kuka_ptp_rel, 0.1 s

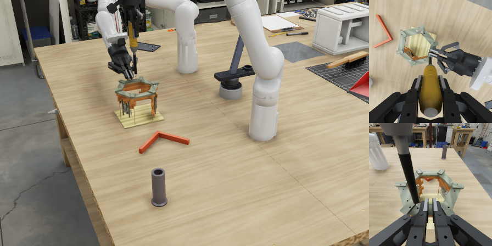R joints -44 73 -69 118 -6 21 100, 435 -72 152, -3 91 -41, 100 3 0, 7. L joints 48 29 2 63 -1 87 -64, 410 -56 331, 0 -1 -100, 29 -96 1, 30. Camera 864 1395 827, -36 -78 -51, -91 42 0

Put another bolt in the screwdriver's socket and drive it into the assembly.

R: GRIP(8.5)
L: PTP_REL {A1 0.44, A2 0.24, A3 0.11, A4 -0.24, A5 0.41, A6 0.20, A7 -0.37}
L: GRIP(0.0)
